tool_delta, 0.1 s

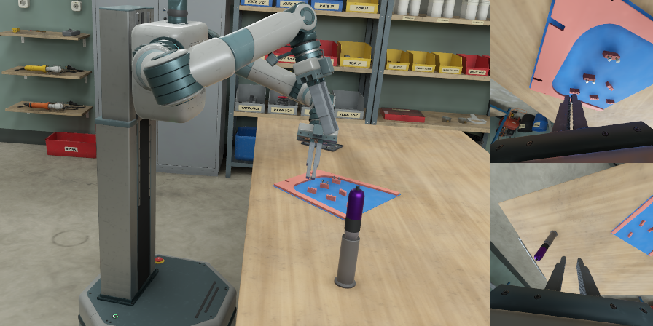R 220 320 1212, 36 90 -22, 40 6 91, 27. L 244 580 1596, -14 78 -61, 99 7 -15, 6. Base. Camera 632, 2 33 94, 100 -6 0

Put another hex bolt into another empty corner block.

R500500500500500500500 L497500507500500500494 B500500500
